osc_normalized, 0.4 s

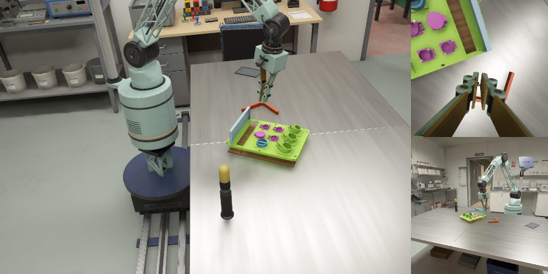R 65 -677 897, 1 17 -99, 36 92 16, 6. Base. Camera -1257 -1310 1708, 66 49 -57, 55 -83 -9

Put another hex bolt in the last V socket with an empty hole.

[-0.481, -0.179, -0.040, 0.150, -0.163, -0.314, 1.00, 0.000, 0.000, 0.000]
